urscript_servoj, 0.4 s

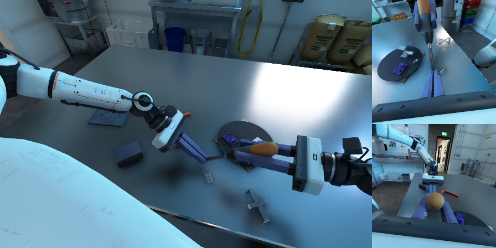R joints 58 38 -77 91 -39 45 99, 436 57 916, -12 96 -25, 99 11 -6, 34. L joints 77 68 -109 106 -45 32 -81, 418 159 806, 13 -76 -64, -99 -17 0, 3. Torso joints 332. Base. Head 33 47. Camera 137 43 1300, 57 37 -74, 54 -84 0
servoj([1.0166, 0.6564, -1.3497, 1.5939, -0.6806, 0.7784, 1.7208]) # right
rq_move(187) # right
servoj([1.3436, 1.1784, -1.9103, 1.8540, -0.7890, 0.5653, -1.4098]) # left
rq_move(250) # left
set_torso([0.332])
set_base([0.000, 0.000, 0.0000])
set_head([0.5710, 0.8290])

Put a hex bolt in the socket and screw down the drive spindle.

servoj([1.0163, 0.6565, -1.3509, 1.5964, -0.6829, 0.7736, 1.7212]) # right
rq_move(255) # right
servoj([1.3470, 1.1764, -1.9112, 1.8549, -0.7912, 0.5649, -1.4045]) # left
rq_move(236) # left
set_base([0.000, 0.000, 0.0002])
set_head([0.5688, 0.8285])
